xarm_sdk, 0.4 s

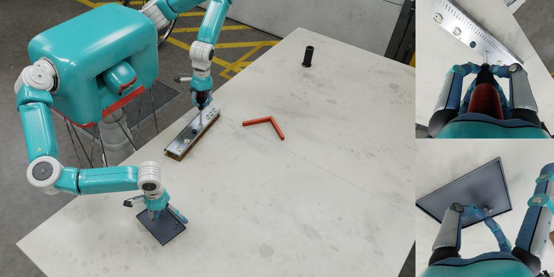R 512 -227 22, -3 14 -99, -21 97 14, 4, tips 0 -9 111, 97 0 108, 0 9 111, -96 0 108. L 363 167 164, -1 -3 -100, -100 0 1, 22, tips 0 19 121, 18 0 122, 0 -17 121, -18 0 121. Base. Camera 1098 -713 1091, -45 56 -70, 78 63 0
right.set_servo_cartesian([512.1, -226.9, 22.3, 172.0, -0.1, -168.0])
right.set_gripper_position(29)
right.move_thumb(0.0, -9.0, 111.4)
right.move_index(96.7, 0.0, 108.1)
right.move_middle(0.0, 8.7, 111.2)
right.move_ring(-96.1, 0.0, 108.4)
left.set_servo_cartesian([363.4, 166.8, 164.5, 179.6, -1.7, -90.0])
left.set_gripper_position(150)
left.move_thumb(0.0, 18.9, 121.0)
left.move_index(17.6, 0.0, 121.8)
left.move_middle(0.0, -16.8, 121.4)
left.move_ring(-18.2, 0.0, 121.2)
base.move(0.0, 0.0, 0.0)

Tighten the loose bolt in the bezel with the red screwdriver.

right.set_servo_cartesian([512.0, -227.0, 22.3, 172.0, -0.1, -168.0])
right.set_gripper_position(30)
right.move_index(96.6, 0.0, 108.2)
right.move_middle(0.0, 9.5, 111.8)
right.move_ring(-96.0, 0.0, 108.7)
left.set_servo_cartesian([362.9, 167.3, 160.3, 179.6, -1.7, -90.0])
left.set_gripper_position(52)
left.move_thumb(1.0, -3.1, 107.0)
left.move_index(-14.4, 2.0, 98.7)
left.move_middle(4.0, 11.2, 102.4)
left.move_ring(12.9, 2.0, 98.2)
base.move(-0.2, 0.0, 0.0)
